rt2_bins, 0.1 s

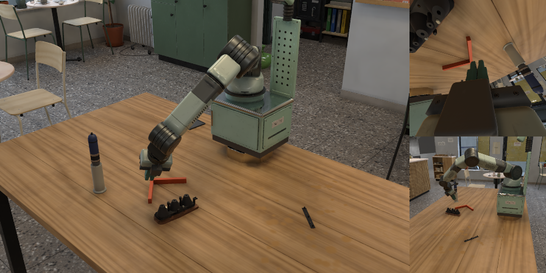R 517 -10 120, -12 -54 -84, 82 -53 22, 6. Camera 1294 985 883, -65 -62 -45, -69 73 -1

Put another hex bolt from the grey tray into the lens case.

0 130 147 126 121 138 141 255
